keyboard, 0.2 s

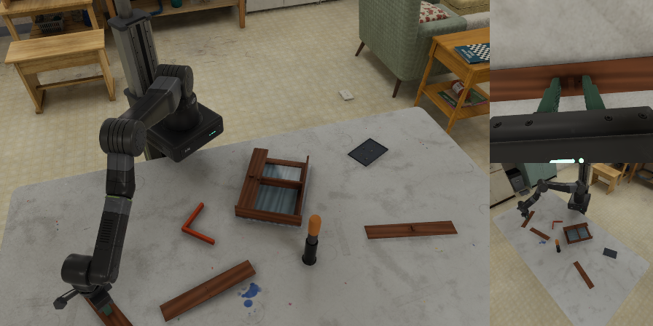R -466 1153 535, 0 100 0, -72 0 70, 32. Base. Camera 1172, -2 71 70, 100 3 0

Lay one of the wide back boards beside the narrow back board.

> x32
